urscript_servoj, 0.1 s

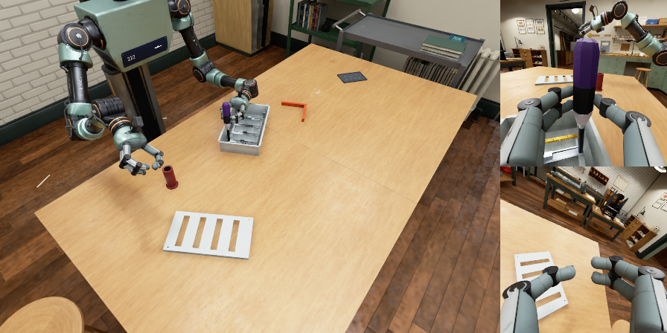R joints 27 29 105 15 -64 74, 701 -400 305, 92 -14 -36, 6 -87 49, 20, tips 0 -19 129, 12 18 131, -12 18 131. L joints 9 9 89 94 -75 8, 530 66 134, 27 -96 -4, -96 -27 0, 24, tips 0 21 145, 12 -21 146, -12 -21 146. Torso joints 652. Base. Camera 1257 -629 877, -45 52 -72, 76 65 -1
servoj([0.4786, 0.5042, 1.8330, 0.2656, -1.1087, 1.2898]) # right
rq_move(216) # right
set_thumb([0.000, -0.019, 0.129]) # right
set_index([0.012, 0.018, 0.131]) # right
set_middle([-0.012, 0.018, 0.131]) # right
servoj([0.1540, 0.1488, 1.5515, 1.6342, -1.3105, 0.1462]) # left
rq_move(206) # left
set_thumb([0.000, 0.021, 0.145]) # left
set_index([0.012, -0.021, 0.146]) # left
set_middle([-0.012, -0.021, 0.146]) # left
set_torso([0.652])
set_base([0.000, 0.000, 0.0000])

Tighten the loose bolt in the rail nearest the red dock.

servoj([0.4777, 0.5046, 1.8333, 0.2655, -1.1080, 1.2902]) # right
set_thumb([0.000, -0.018, 0.129]) # right
set_index([0.012, 0.017, 0.131]) # right
set_middle([-0.012, 0.017, 0.131]) # right
servoj([0.1623, 0.1470, 1.5465, 1.6321, -1.3220, 0.1497]) # left
rq_move(236) # left
set_thumb([0.000, -0.003, 0.134]) # left
set_index([0.012, -0.003, 0.140]) # left
set_middle([-0.012, -0.002, 0.139]) # left
